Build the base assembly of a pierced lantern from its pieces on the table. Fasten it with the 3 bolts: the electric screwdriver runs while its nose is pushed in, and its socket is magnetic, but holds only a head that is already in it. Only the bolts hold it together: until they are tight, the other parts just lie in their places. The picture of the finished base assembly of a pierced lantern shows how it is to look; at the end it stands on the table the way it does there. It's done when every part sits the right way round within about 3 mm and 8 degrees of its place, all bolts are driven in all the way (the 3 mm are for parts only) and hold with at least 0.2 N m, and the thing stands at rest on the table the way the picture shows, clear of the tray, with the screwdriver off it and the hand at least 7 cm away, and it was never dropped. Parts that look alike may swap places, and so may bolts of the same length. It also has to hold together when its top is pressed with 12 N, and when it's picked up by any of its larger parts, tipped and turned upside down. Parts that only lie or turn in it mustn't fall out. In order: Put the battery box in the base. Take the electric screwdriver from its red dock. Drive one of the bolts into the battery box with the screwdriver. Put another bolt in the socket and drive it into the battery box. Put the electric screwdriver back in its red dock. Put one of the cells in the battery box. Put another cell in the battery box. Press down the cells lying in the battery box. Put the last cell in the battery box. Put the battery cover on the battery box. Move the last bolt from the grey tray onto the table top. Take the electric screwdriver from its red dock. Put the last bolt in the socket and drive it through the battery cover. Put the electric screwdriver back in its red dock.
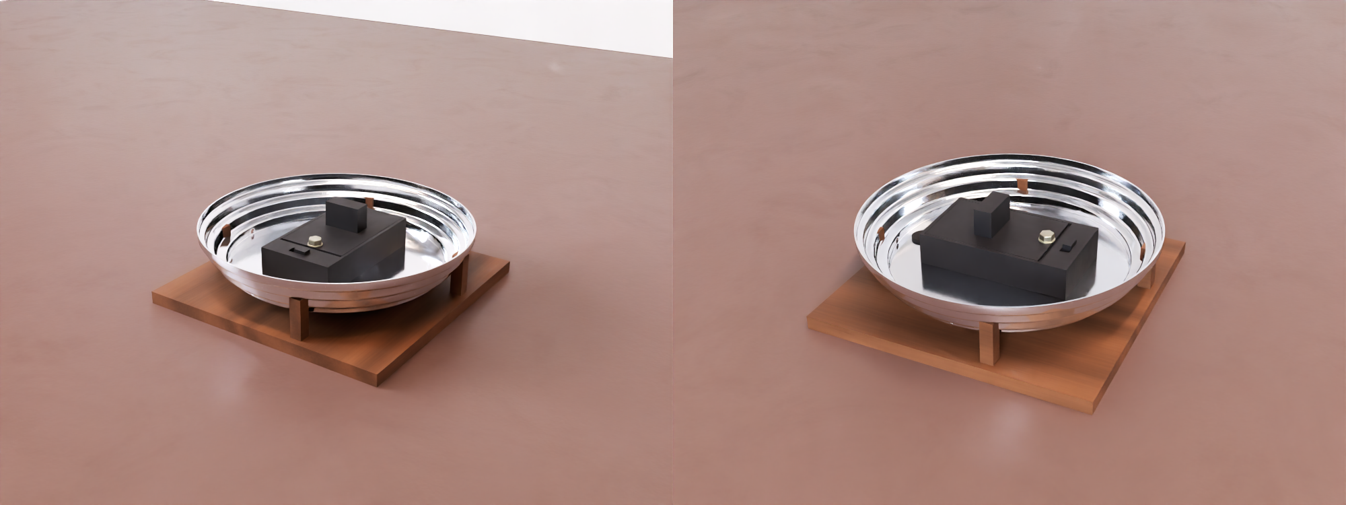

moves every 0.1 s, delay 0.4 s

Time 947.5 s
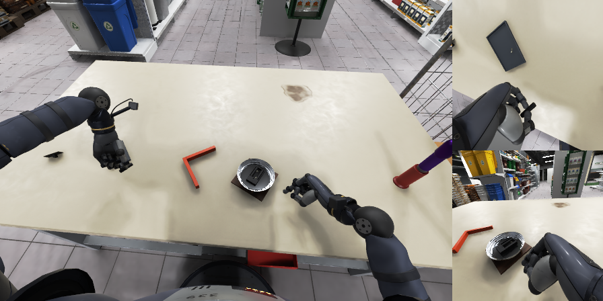C553 R548638311433573516514492599000t521544580i517547624m506543574r490540566l478539559e591622202 L423631327544554428557421476000t518463606i518442607m507456564r490458557l478459552e378570284

L538497504507527485500
L538497503507527485500
L538497503508528486500
L538498503509527486500e517503514
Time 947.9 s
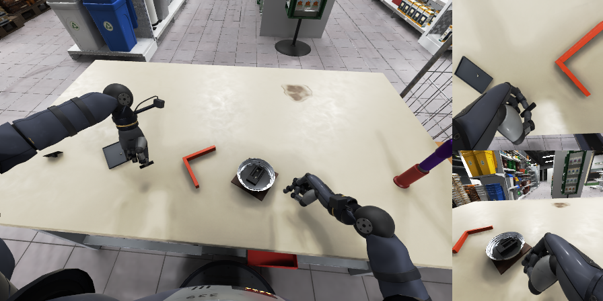C553 R548638311433573516514492599000t521544580i517547624m506543574r490540566l478539559e591622202 L441630329521553418517415450000t518463606i518442607m507456564r490458557l478459552e386573293

L538499503509527486500
L538498503509527486500
L538498503510527486500
L538498503510526486500
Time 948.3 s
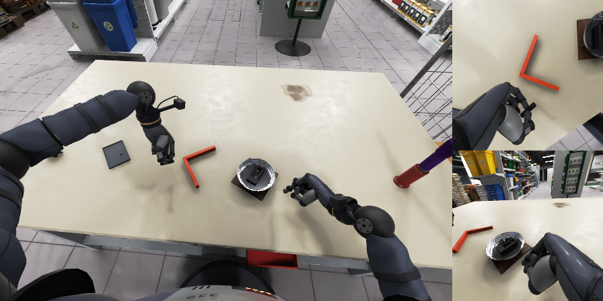C553 R548638311433573516514492599000t521544580i517547624m506543574r490540566l478539559e591622202 L455629330501559419481421442000t518463606i518442607m507456564r490458557l478459552e392575297

L538498502511526486500
L538498501512526486500
L539498501513526486500
L538499501513526486500
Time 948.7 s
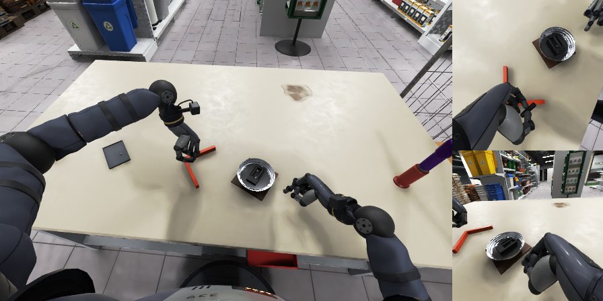C553 R548638311433573516514492599000t521544580i517547624m506543574r490540566l478539559e591622202 L473629332482573434438440450000t518463606i518442607m507456564r490458557l478459552e403578304

L537501502514525487500
L537503501515524487500e517505505
L537503500516524487500
L537503500517524487500
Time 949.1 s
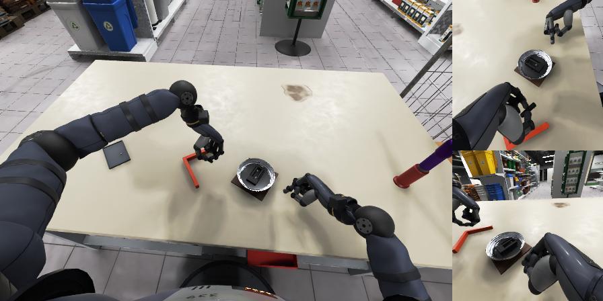C553 R548638311433573516514492599000t521544580i517547624m506543574r490540566l478539559e591622202 L490629334477588458411463472000t518463606i518442607m507456564r490458557l478459552e411581308

L537505501517524487500
L535508502517522488500
L533510502516519488500
L528510500514515490500
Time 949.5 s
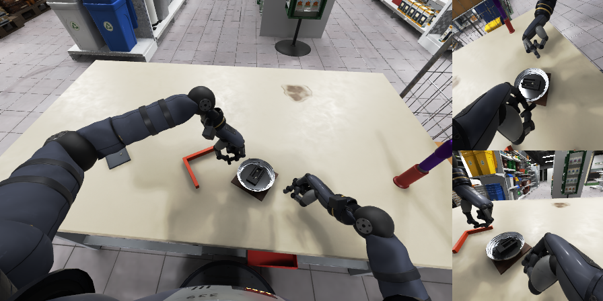C553 R548638311433573516514492599000t521544580i517547624m506543574r490540566l478539559e591622202 L506631335485598488401485501000t518463606i518442607m507456564r490458557l478459552e419585309

L522510499511512493500
L515509500508508495500
L509508500504504497500
L504504500502502499500
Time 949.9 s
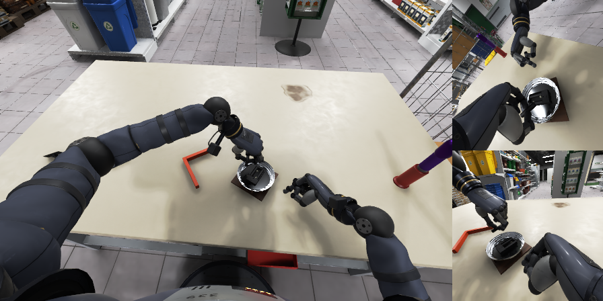C553 R548638311433573516514492599000t521544580i517547624m506543574r490540566l478539559e591622202 L520634337500599511403498526000t518463606i518442607m507456564r490458557l478459552e425589309

hold
hold
hold
hold
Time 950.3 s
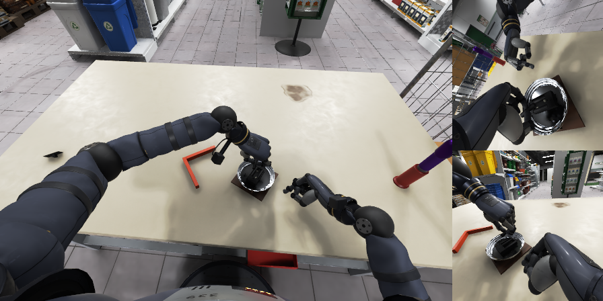C553 R548638311433573516514492599000t521544580i517547624m506543574r490540566l478539559e591622202 L526638337508598520407500536000t518463606i518442607m507456564r490458557l478459552e428592308

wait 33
Lt499497499
hold
hold
hold
Li501504498
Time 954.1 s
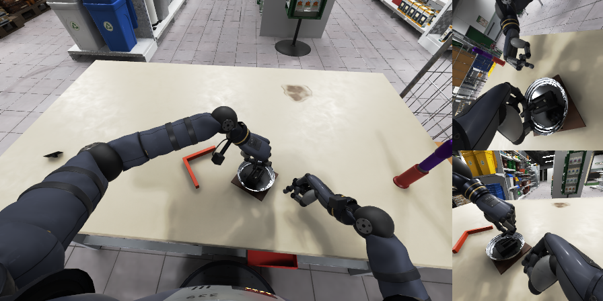C553 R548638311433573516514492599000t521544580i517547624m506543574r490540566l478539559e591622202 L526638337508598520407500536000t518463606i518442607m507456564r490458557l478459552e429592308

hold
hold
hold
Lt501497498
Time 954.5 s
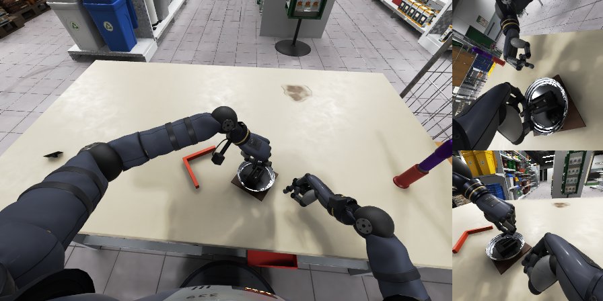C553 R548638311433573516514492599000t521544580i517547624m506543574r490540566l478539559e591622202 L526638337508598520407500536000t517462606i518442608m507456564r490458557l478459552e429592308

hold
hold
hold
hold
